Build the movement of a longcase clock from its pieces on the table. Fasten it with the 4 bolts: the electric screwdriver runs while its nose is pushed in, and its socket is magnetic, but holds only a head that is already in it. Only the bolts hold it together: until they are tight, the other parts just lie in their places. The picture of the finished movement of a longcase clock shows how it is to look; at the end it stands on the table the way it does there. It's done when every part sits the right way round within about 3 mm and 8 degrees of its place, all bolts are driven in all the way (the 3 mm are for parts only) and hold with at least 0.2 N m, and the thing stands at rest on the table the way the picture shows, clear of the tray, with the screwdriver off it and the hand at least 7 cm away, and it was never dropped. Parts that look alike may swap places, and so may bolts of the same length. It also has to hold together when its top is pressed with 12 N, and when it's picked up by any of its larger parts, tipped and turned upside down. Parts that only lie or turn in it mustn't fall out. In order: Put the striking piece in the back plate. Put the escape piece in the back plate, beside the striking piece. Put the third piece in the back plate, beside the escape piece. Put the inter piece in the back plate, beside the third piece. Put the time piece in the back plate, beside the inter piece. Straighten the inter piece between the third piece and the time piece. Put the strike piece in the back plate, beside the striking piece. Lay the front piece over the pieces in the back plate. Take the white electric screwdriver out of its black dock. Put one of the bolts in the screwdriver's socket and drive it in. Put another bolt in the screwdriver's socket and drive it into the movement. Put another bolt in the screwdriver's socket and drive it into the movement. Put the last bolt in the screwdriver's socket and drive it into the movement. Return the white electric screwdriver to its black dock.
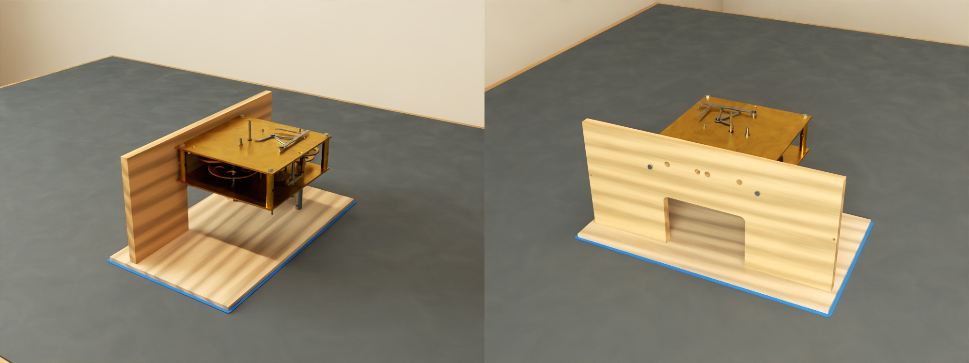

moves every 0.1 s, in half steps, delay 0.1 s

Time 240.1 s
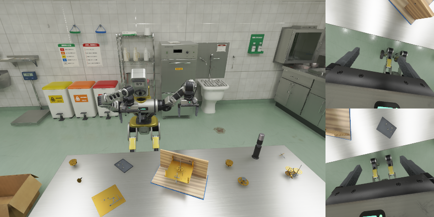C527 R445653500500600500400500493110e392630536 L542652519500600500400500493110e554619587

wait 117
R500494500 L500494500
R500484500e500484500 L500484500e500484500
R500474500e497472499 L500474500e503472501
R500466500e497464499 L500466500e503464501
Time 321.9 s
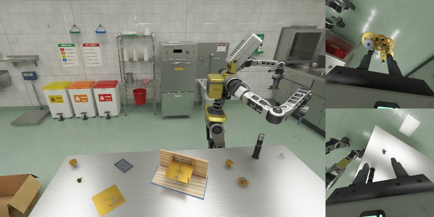C527 R723661512499600500570501429063e664627477 L770645651501600498590500544042e705591685

R493498497 L499496494 B474500495
R495500496 L500498493500502500500 B467500494
R495500496 L500498493 B461500493
R495498496 L500496496 B455500492
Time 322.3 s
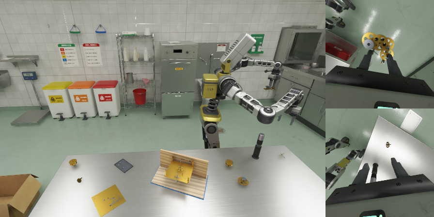C527 R708661511499600500568501427063e651627477 L759645649501600498591500541042e696591684

R495498496500502500500 L500498496 B450501490
R495500496 L500498496500502500500 B445501490
R496500498 L501498495 B440501489
R496500498 L500500496 B436501488
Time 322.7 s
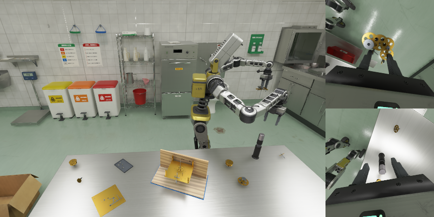C527 R682661511499600501565501424063e625627478 L737645646501600498593500538042e677591684

R495498496 L500498496 B434501487
R496498498500502500500 L500498496 B432500487
R499500498 B431500488
B430501488
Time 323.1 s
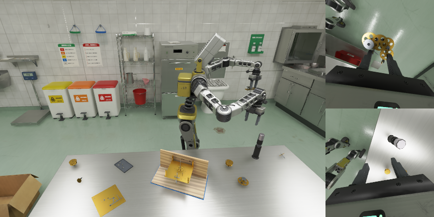C527 R648661511499600501562501421063e590627481 L710645644501600498594500534042e652591684

B431501487
B432501487
B434501487
B436501488
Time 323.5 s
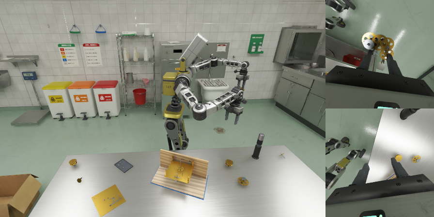C527 R614661514499600501558501419063e555627486 L681645644501600498595500530042e624591687

R501500502 L499500503 B440501489
R502500503 L500500504 B444500490
R504500502500498500500e500492500 L502500503 B449500490
R504500502 L501500502 B455500491
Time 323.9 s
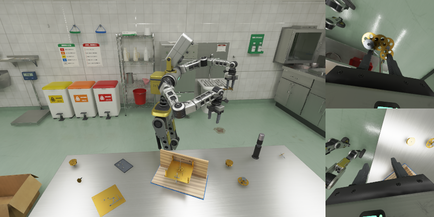C527 R585661518499600501556501417063e524627492 L656645646501600498596500527042e600591690

R504500502 L500500504 B461500493
R507502503 L501502509500498500500 B467500494
R507502503 L501500506 B473501495
R505502504500498500500 L500500504 B481500496
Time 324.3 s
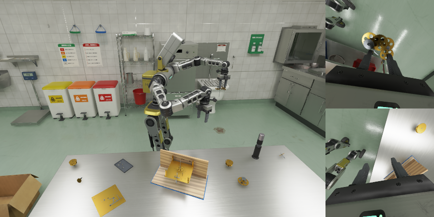C527 R568661521499600501554501416063e505626496 L640645648501600498597499526042e584591694

R505500504 L501500506 B488500498
R505500501 L501502506
B500500497
R498502497 L502500496 B502500491
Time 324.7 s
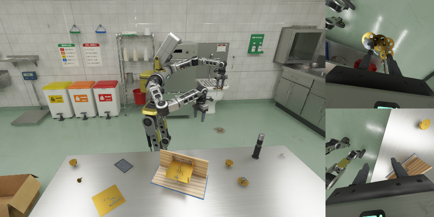C527 R564661523499600501555501416063e499626499 L636645650501600498597499525042e579591696

R489502490500502500500 L502498480500502500500 B503500484
R482500485500504500500 L501498471500504500500 B504500477
R479500485500506500500 L503500470500506500500 B506500470
R479500485502506499500 L502500468500506500500 B507500465
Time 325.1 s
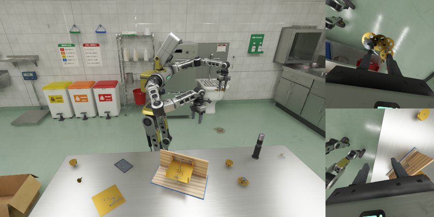C527 R556661516499600500548501412063e492626497 L639645637501600497598500518042e584591688

R480500486502506499500 L502500468502506499500 B508499459
R478500487500506500500 L501498471 B509499453
R478500490500506500500 L499498471500504500500 B510500448
R481500493500504500500 L497500476500506500500 B511500443
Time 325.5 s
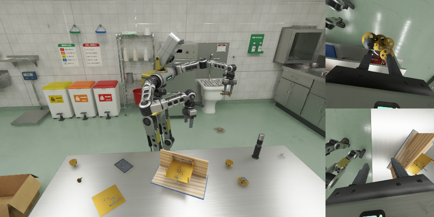C527 R540661503500600501531501405063e473624495 L643645607501600498600499501042e595591667

R482500494500504500500 L497500479500506500500 B512499438
R480500494500504500500 L494498475500504500500e494496475 B513499434
R480500494500504500500 L493498476500504500500 B514499431
R485500498500504500500 L494498483499504498500 B515499427
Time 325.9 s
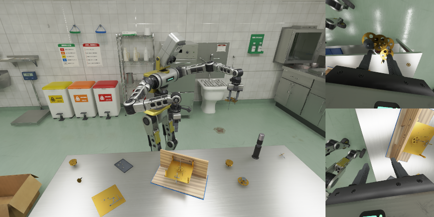C527 R515661491500600501509501400063e449623498 L639645569500600498597500477042e605592638

R486500499501504502500 L495500484 B515499424
R486500499 L493500485500502500500 B515499422
R487500498500502500500 L493500488500504500500 B516499420
R491500501 L493498492 B516499418
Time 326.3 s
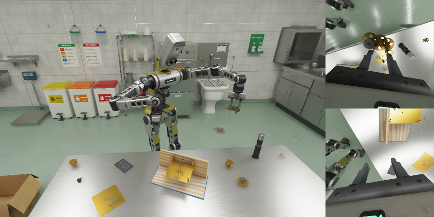C527 R486661485500600501483501402063e423622508 L626645528499600497588500453042e609592604

R494500501500502500500 L494500494 B516499418
R494500501 L495498496 B516499418
B516498418
B516498418
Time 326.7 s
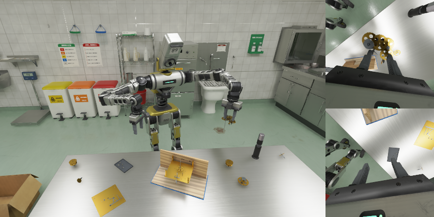C527 R456661486500600501457501410063e401621525 L602645491499600498573499431042e605592568

B516499420
R503500498 L504500502 B516499422
R508500498500498500500 L509500504 B515499424
R507500496 L510500505500498500500 B514499427
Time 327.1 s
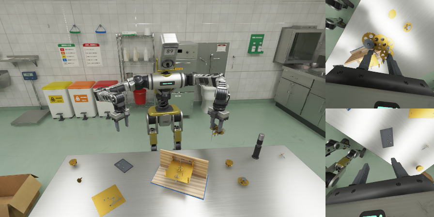C527 R429661494501600501437501423063e385621545 L572645463498600498553499416042e593592537

R509500495500498500500 L510498508 B513499431
R509500492500498500500 L513498506500498500500 B513499434
R511500491500496500500 L516498504500496500500 B512500438
R512500488 L518500506500496500500 B511500443
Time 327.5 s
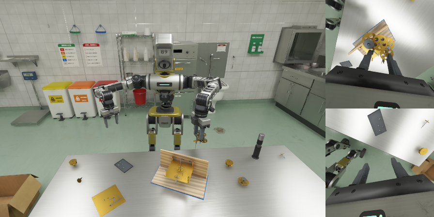C527 R410661504501600500423501437063e377622564 L544645446498600499536499407042e580592513

R513500487501496502500 L521500508500496500500 B510500449
R513500487501496502500 L525498506500496500500 B510499454
R512500486500496500500 L524500504500496500500 B508499459
R511500484500496500500 L524500504500494500500 B507500465
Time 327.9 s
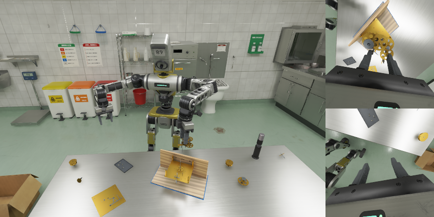C527 R399661512501600501415501447063e374624575 L525645437498600499524499403042e569592498

R515498482500494500500 L526498505500494500500 B506500471
R516498481500494500500 L533498504500494500500e524492509 B504500478
R515500479500494500500e505500478 L530500503500496500500 B503500485
R515500479500494500500 L531498505500496500500 B502500491
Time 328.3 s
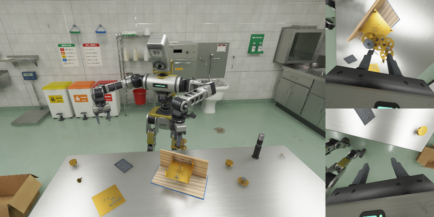C527 R395661514501600501413501450063e373626580 L518645434498600499520499402042e565591491

R515500479498494501500 L531498505500494500500
R515500482 L528500504500494500500
R511498487500496500500 L521498504500496500500
R505500492 L511500503
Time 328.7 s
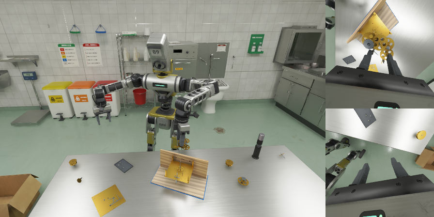C527 R397661510501600500415501448063e374626576 L522645435497600499523499403042e569590491

R501502497 L504500500
hold
hold
hold
R500500500
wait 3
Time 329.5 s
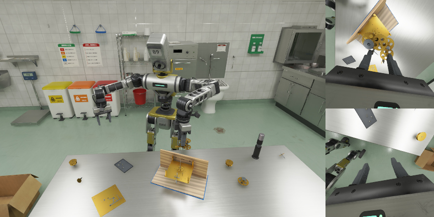C527 R397661510501600501415501447063e374626575 L523645435498600499523499403042e570590491

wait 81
L502506499
L506522499
L511538498500498500500
L514550496
L517558497500498500500
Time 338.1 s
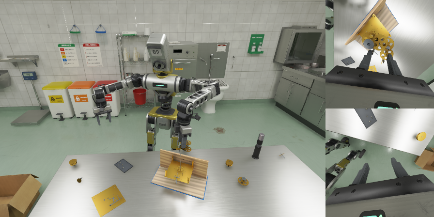C527 R397661510501600501415501447063e374626575 L524649434498600499524499403042e571592491

L513560499499496498500
L509558499
L508554498
L506550499e498516497
